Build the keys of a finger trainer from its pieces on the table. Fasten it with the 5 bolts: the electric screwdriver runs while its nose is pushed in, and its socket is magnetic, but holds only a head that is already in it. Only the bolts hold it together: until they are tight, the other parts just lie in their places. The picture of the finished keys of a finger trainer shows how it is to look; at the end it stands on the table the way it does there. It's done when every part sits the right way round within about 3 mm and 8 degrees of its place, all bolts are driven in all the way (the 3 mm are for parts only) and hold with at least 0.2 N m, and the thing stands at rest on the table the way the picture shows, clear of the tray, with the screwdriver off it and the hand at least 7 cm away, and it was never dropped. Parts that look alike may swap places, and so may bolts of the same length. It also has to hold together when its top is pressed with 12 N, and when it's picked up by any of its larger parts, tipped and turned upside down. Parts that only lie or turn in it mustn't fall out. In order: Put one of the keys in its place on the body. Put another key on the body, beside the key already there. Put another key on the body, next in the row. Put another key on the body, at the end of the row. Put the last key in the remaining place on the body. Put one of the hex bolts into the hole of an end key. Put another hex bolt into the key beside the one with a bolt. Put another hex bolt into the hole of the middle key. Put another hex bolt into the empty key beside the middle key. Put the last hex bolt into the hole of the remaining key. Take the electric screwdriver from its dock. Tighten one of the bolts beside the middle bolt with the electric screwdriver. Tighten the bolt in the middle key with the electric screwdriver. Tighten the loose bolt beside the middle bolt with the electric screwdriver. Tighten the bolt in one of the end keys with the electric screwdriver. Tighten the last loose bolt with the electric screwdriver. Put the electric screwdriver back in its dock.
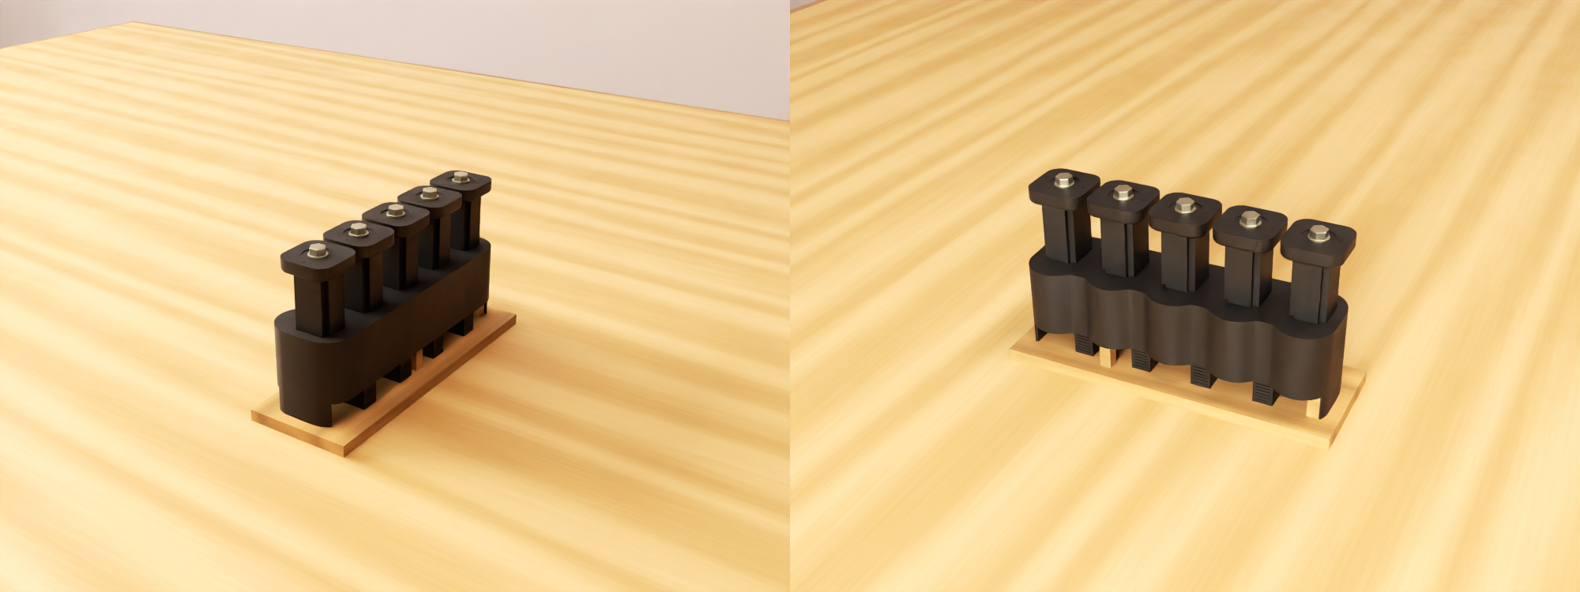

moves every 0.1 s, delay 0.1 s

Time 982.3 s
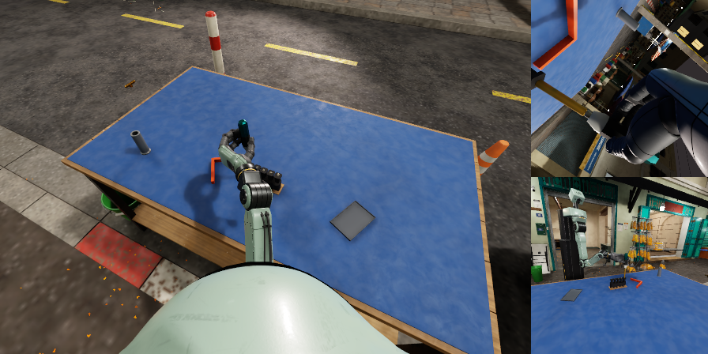C553 R478637394528504596404509527023t517531649i527573650m505573649r484572646e497666256

R500515501
hold
hold
hold
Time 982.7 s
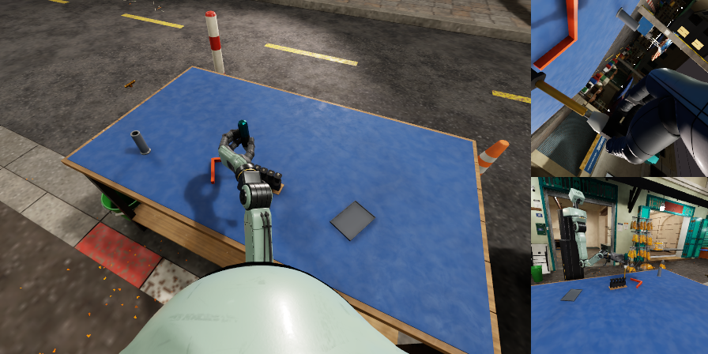C553 R478638394528505596404509527023t517531649i527573650m505573649r484572646e497666256

hold
Ri499480493
Rr500493497
hold
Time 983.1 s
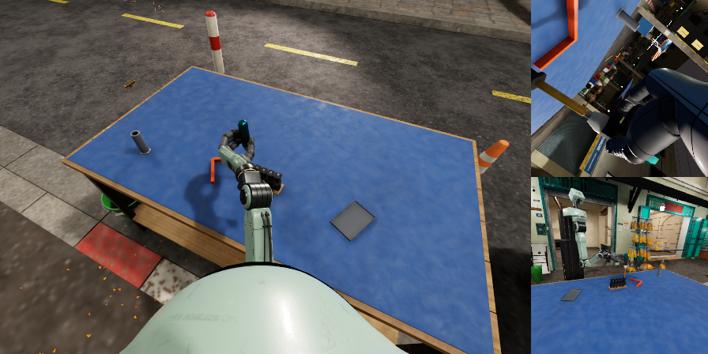C553 R478638394528505596404509527023t517531649i527573650m505573650r484572646e497666256

hold
hold
hold
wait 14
R501513501498500501500t507538486i500480493m501491496
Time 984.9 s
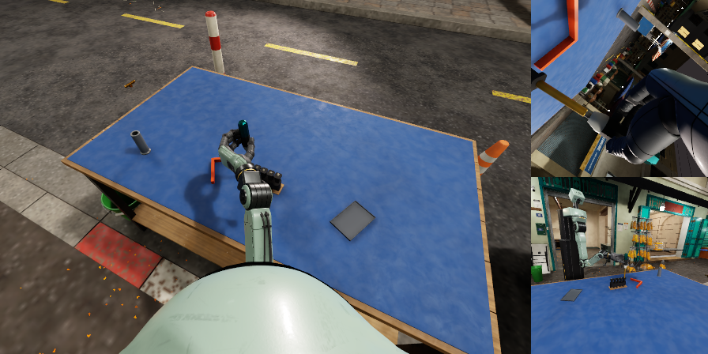C553 R478638394528505596404510527023t517531649i527573650m505573650r483572646e497666256

R506511501498500504500t506535488i500482494m501492497r501494498
R511508500498500508500t506533489i500483494m500493497
R513505499499500509500t505531490i499484494m500493497
R513504498500500509500t505530490i499484494r501494498
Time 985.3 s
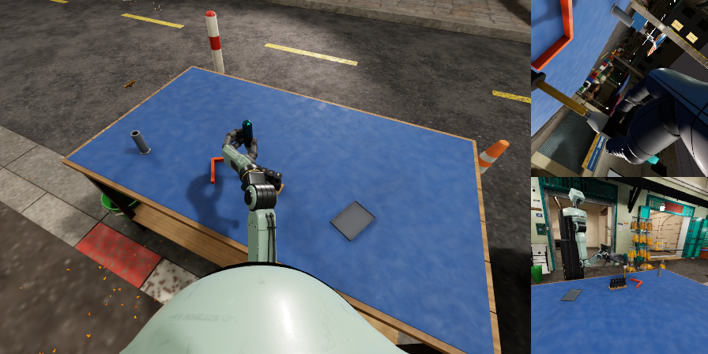C553 R481637393527507596404501527023t517531649i527574650m505573650r483572646e497667255

R513504496502500510500t504529491i499485495m501493497
R513506494504500510500
R513507494504500510500t504527492
R514507494504500511500
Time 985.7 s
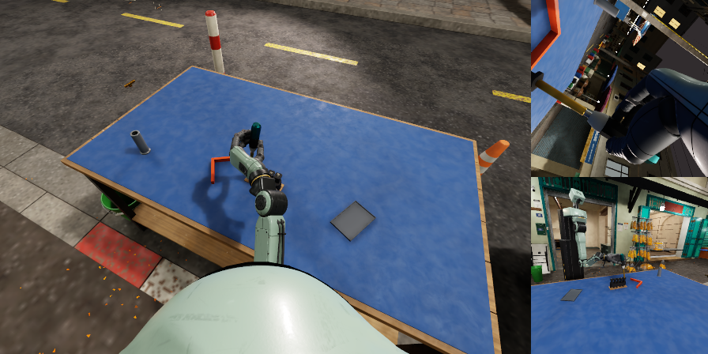C553 R487637391525506596404486526023t517532649i526575650m505574650r483573647e498667250

R515508494505500512500
R516508493506500512500m500493497
R516508493505501512500t503526493
R513507494505501512500
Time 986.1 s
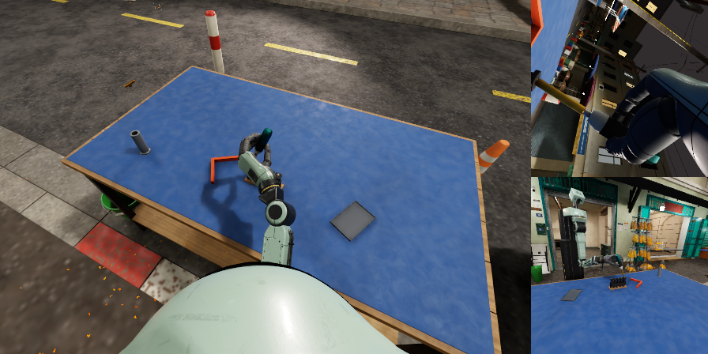C553 R493639388524503597408468524023t518532649i526575650m505574650r483573647e498667245

R508506497
R502500500t503527492i500486495
R497488502499500499500r500496498
R497478501498500497500t502527492
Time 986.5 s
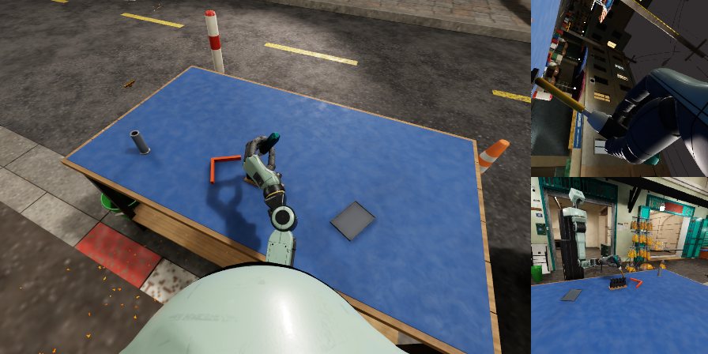C553 R496639387525502597411460523024t518531649i527574650m505573649r484571646e497667242

R505482497498500495500t501527492
R513491494497500493500i500485495
R513495494497500493500t500527492r501498499
R510496495497500493500
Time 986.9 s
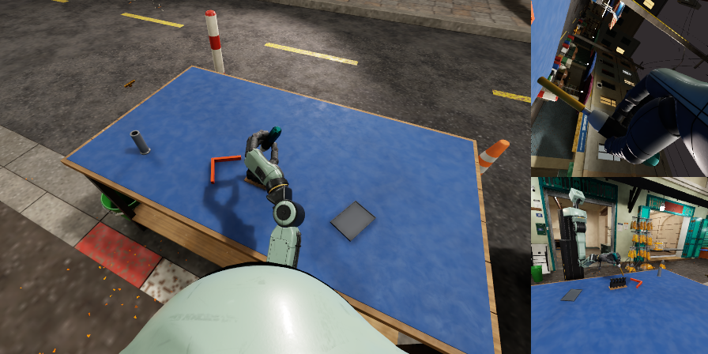C553 R499633386525504597408469525024t519531649i527574650m505573649r483571645e498667244

R508497496496500493500
R508497496496500493500t499527492
R507498496497500493500
R507499496497501493500
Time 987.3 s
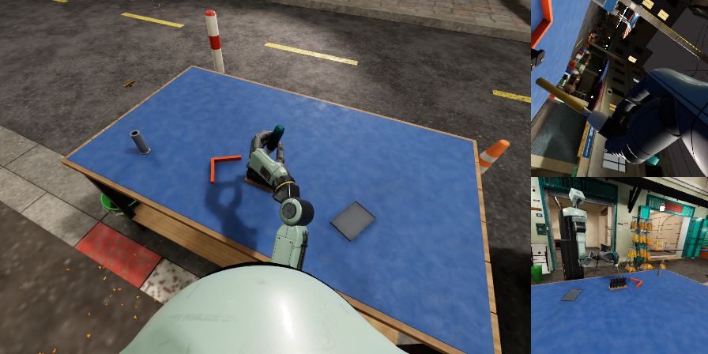C553 R503632383525506597405482526023t518531649i527574650m505573649r484572646e498667246

R507499496496501493500
R507499496496500493500r500497499
R507499497497500493500
R507500497497500493500t499526492
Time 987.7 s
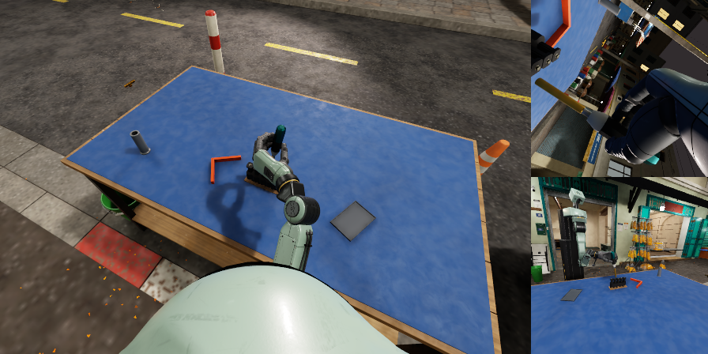C553 R506632382526508596404492527023t518531649i527574650m505573649r484572646e499667248

R505501497496500492500
R504501497496500493500
R503499498
hold
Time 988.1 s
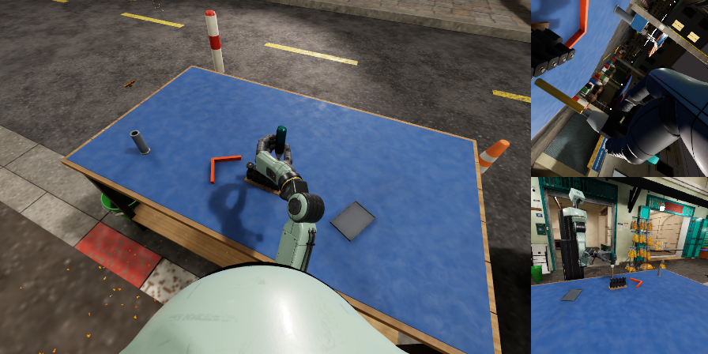C553 R508633381527511596404504527023t518531649i527574650m505574649r484572646e500667250

hold
Rt499526492
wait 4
Rt498526492
hold
Ri500485495
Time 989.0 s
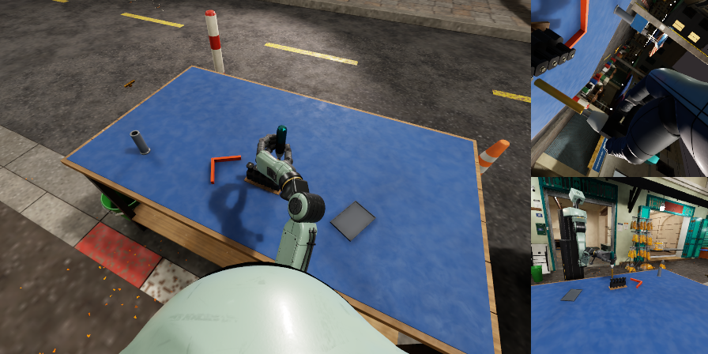C553 R508632381527511596404504527023t517531649i527574650m505574650r484573646e500667250

hold
hold
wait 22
Rr500497499
hold
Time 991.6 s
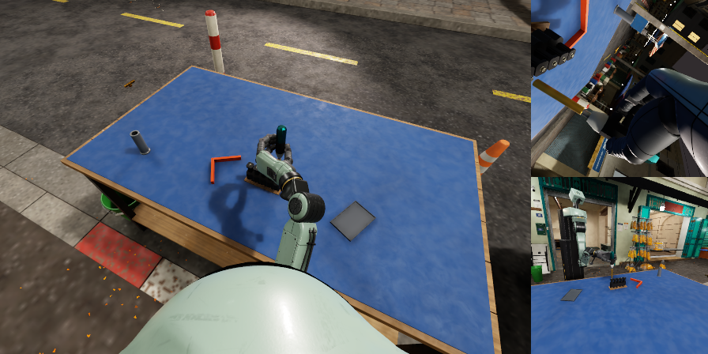C553 R508632381527511596404504527023t517531649i527574650m505574650r484573646e500667250

Rm501493497
hold
hold
hold
hold
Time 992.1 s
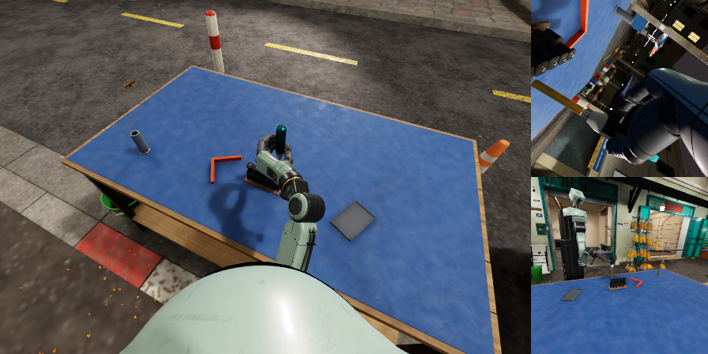C553 R508632381527511596404504527023t517531649i528574650m506574650r483574646e500667250

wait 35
Rt500526492
hold
hold
hold
hold
hold
hold
hold
hold
hold
hold
hold
hold
hold
hold
hold
hold
hold
R499500500
R499502500
R499502500
R499501500
hold
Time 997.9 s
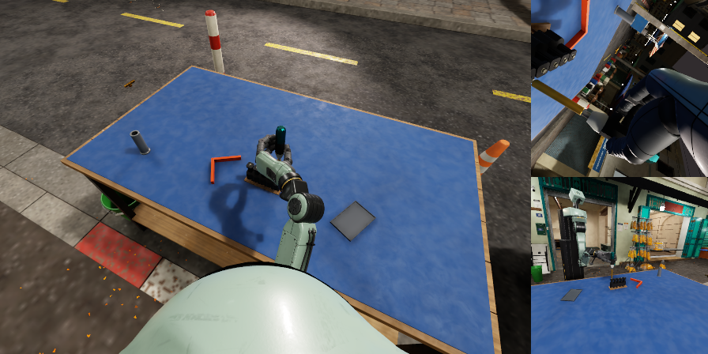C553 R508633381527511596404504527023t517531649i528574650m506574650r483574646e500667250

hold
hold
hold
hold
hold
R500499500
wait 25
R500501500
R500505500e500507501
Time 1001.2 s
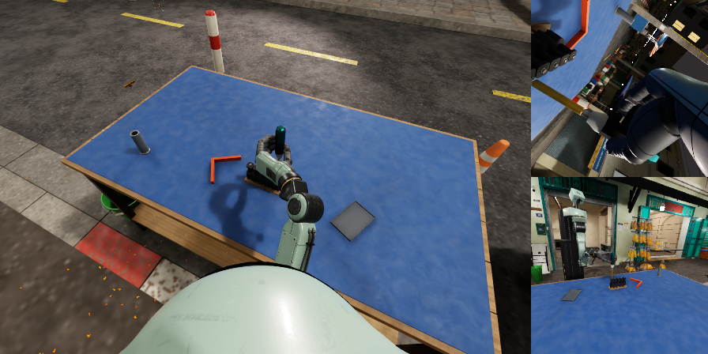C553 R508634381527511596404504527023t517531649i528574650m506574650r483574646e500667250

R500508499e500511501
R500507499
R500504501t501525493
hold
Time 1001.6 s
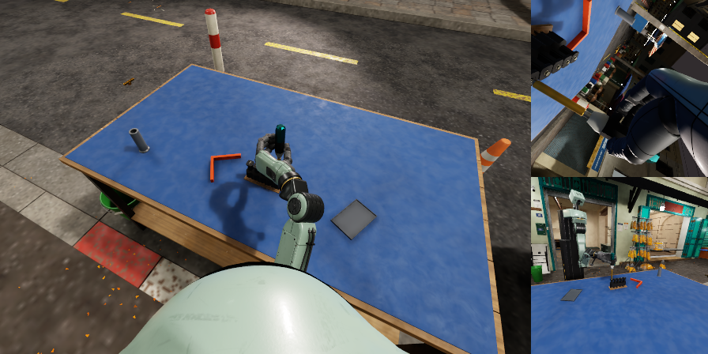C553 R508632381527510596404503527023t516531649i527574650m505574650r483574646e500667250

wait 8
Rt502525493
hold
hold
hold
hold
hold
hold
R500503500t502529491i499483494
R500504499t504537487i499478492m501490496r500494498
R500505499t504538486i499478491m501489495
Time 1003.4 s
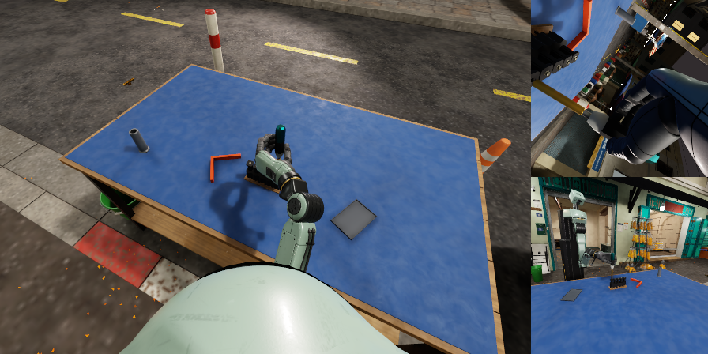C553 R508633381527510596404503527023t517531649i527574650m505574650r483574646e500667250

R500505499i500477491
R500506499t504538486
R500507500m500490496
Ri498478491
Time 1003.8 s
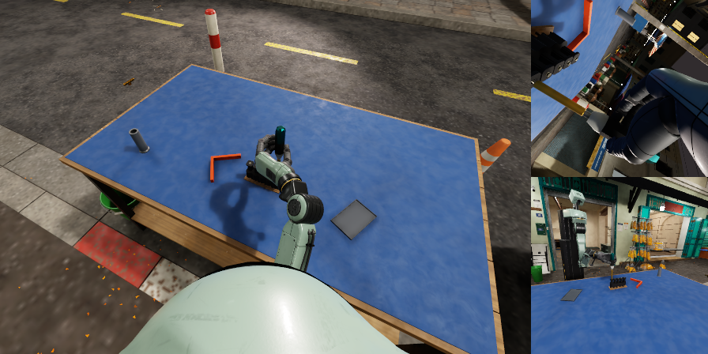C553 R507633381527510596404503527023t517532649i528574650m506574649r483573646e499667249

R500506500
R500506500
R500506500
R500507500
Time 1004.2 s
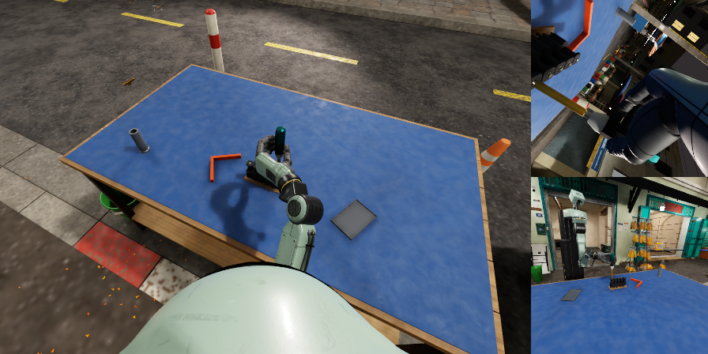C553 R508634381527510596404503527023t516532649i527574650m506574649r483573646e499667249

R502507501
R503508501498500502500
R503508501498500503500
R503509501498500502500
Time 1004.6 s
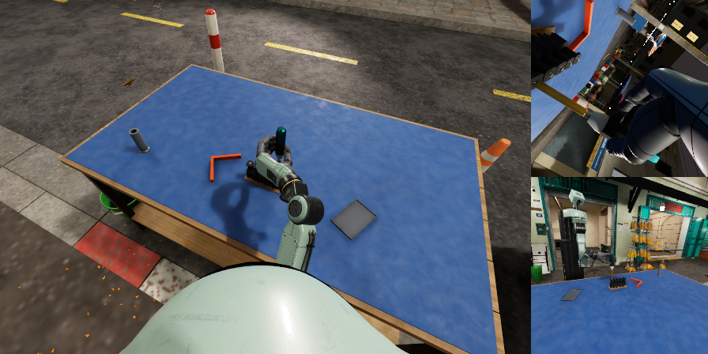C553 R508634381527510596404502527023t516532649i527574650m506574649r483573646e499667249

R504510501498500502500
R504510501497500503500
R504511502497500503500
R504512502497500503500t506539486
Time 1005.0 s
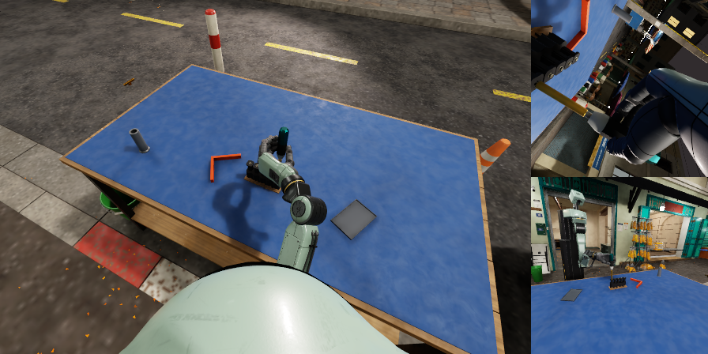C553 R510634381526511596404499527023t516532649i526574650m506574649r482573646e500667250

Rt508539485i500479492m500490496r502493498
R501513501
hold
hold
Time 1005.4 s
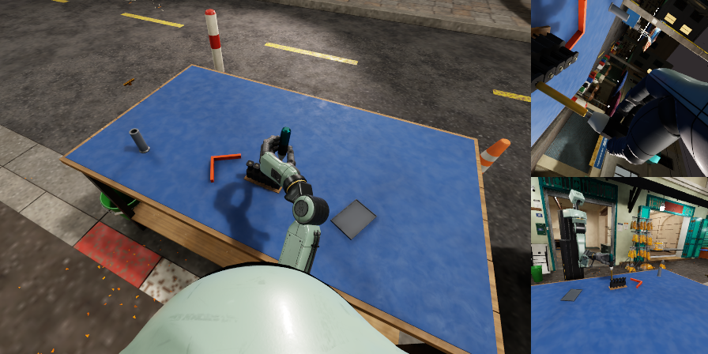C553 R510635381526512596404496527023t516532649i526574650m505574649r483573646e500667250

hold
hold
hold
hold
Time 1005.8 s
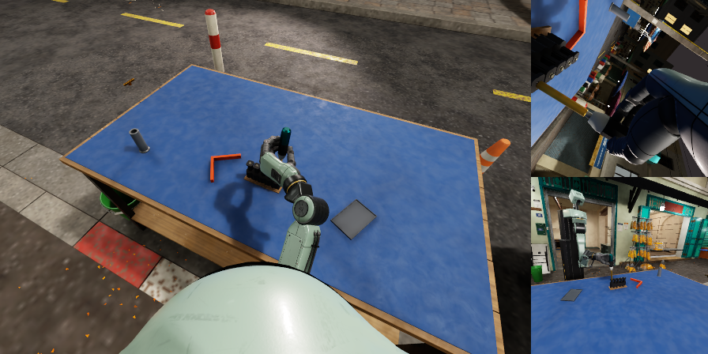C553 R511635381526512596404496527023t516532649i526574650m505574649r483573646e500667250

hold
hold
R500511502498500500500
hold
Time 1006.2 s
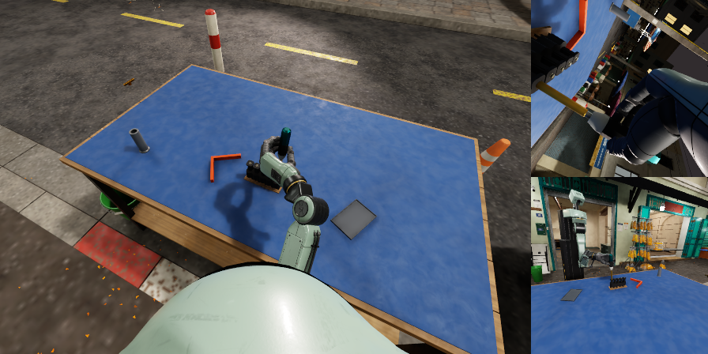C553 R510635381526512596404496526023t516531649i526573650m505573649r484572646e500667250

R500511501
hold
hold
hold
